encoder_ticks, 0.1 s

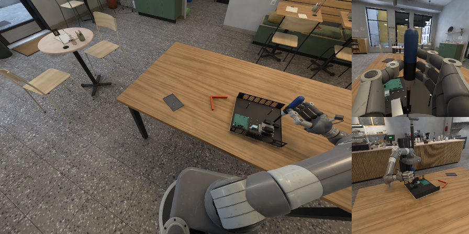R joints 63 72 11 60 11 145 -98, 571 -352 211, 49 86 15, 87 -49 -1, 25, tips 0 -26 176, 30 22 177, 0 23 177, -30 23 178. Torso joints 689. Base. Head 12 56. Camera 10 171 787, 55 12 -83, 21 -98 0
2765,2863,2169,2736,2176,3698,934,25,0,-26,176,30,22,177,0,23,177,-30,23,178,689,0,0,2048,2184,2685

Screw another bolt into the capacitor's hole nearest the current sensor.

2765,2882,2170,2726,2176,3691,930,11,0,-2,166,30,11,174,0,8,172,-30,10,173,690,0,0,2048,2184,2685
